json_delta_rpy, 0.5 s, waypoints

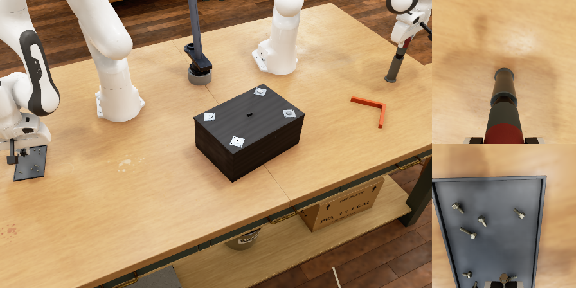R 183 -724 43, -5 1 -100, -24 -97 0, 2. L 350 737 182, 0 1 -100, 25 -97 -1, 35. Camera 1279 -528 998, -64 30 -71, 43 91 0

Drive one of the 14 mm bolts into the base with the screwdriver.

{"right": {"position": {"x": 1.6, "y": 0.0, "z": 6.1}, "rotation": {"roll": 0.0, "pitch": 0.1, "yaw": 0.0}, "grip": 0.04}, "left": {"position": {"x": -0.1, "y": 0.1, "z": 4.0}, "rotation": {"roll": -0.1, "pitch": 0.0, "yaw": 0.1}, "grip": 0.00}}
